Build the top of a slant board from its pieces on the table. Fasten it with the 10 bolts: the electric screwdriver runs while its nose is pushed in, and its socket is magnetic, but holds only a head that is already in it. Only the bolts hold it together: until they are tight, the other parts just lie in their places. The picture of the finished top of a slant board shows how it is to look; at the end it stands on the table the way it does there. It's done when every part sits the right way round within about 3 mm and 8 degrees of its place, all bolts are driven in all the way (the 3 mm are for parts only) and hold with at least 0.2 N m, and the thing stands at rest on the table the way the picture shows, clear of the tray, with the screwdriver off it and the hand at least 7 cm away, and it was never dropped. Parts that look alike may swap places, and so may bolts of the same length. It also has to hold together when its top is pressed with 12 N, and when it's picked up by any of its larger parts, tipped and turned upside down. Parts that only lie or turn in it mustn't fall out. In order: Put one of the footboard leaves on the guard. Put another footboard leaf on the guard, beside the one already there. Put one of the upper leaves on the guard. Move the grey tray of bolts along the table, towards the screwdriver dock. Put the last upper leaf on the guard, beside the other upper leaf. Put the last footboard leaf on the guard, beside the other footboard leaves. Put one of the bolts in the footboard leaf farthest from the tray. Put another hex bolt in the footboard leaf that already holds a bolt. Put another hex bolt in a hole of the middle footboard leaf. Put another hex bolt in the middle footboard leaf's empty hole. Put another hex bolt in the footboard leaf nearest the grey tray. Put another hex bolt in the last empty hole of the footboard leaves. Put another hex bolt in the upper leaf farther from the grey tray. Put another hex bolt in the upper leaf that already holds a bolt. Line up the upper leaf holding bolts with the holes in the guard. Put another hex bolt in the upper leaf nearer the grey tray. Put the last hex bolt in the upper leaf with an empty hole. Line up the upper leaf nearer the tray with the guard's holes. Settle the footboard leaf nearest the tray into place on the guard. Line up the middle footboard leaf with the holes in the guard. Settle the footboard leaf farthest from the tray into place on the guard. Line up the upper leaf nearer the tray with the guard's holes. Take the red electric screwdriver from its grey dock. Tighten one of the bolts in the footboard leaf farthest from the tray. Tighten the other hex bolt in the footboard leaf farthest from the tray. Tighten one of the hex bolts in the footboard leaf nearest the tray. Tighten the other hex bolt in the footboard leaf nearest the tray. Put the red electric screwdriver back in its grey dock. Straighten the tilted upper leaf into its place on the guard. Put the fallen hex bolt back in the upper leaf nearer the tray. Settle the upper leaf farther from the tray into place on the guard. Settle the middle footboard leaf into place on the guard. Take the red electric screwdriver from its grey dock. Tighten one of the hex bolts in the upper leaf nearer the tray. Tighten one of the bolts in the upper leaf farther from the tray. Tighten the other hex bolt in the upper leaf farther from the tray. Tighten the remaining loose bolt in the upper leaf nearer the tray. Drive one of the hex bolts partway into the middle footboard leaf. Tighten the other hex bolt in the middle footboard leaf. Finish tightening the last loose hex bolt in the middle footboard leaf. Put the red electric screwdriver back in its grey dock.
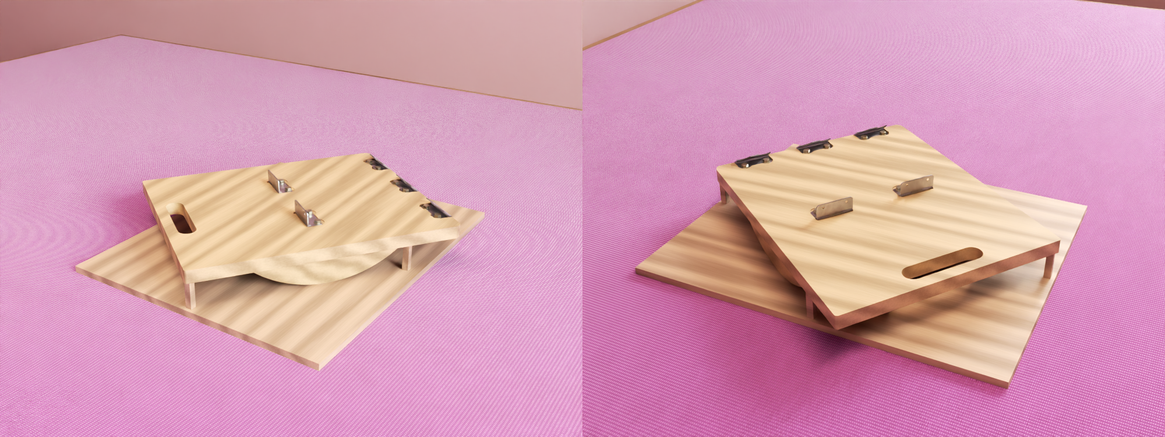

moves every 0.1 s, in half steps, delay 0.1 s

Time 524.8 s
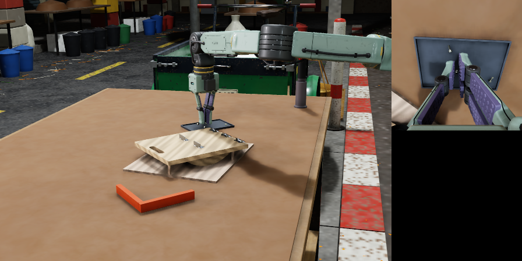C516 R502612674500600500587500549006e549543597

R489438455500532500500
R485468442500550500500
R481490435499562499500
R480496433499566499500
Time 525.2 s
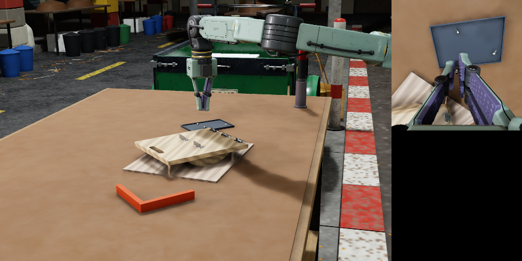C516 R500600666499600500596501529006e551538590

R480498433500566500500
R481500432500566500500
R480498430500566500500
R480498433500566500500
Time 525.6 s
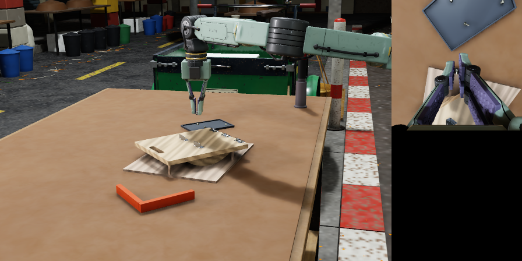C516 R496599651500600500598500481006e553539581

R480498430500566500500
R481500426499566499500
R483502428497564500500
R485504431499562501500
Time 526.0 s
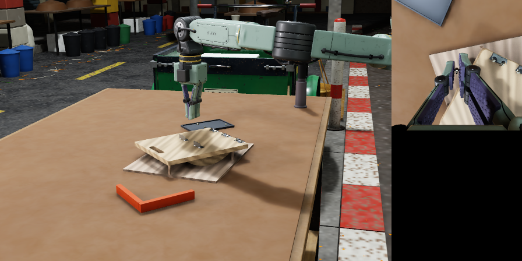C516 R492599637500600500579500438006e555540572

R491512450500546500500
R495524469500528500500
R497524486
R499512496500504500500
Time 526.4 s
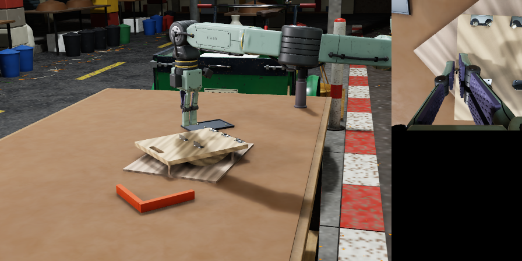C516 R490601626500600500553500415006e557542566

hold
hold
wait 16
R501502501
R501510501
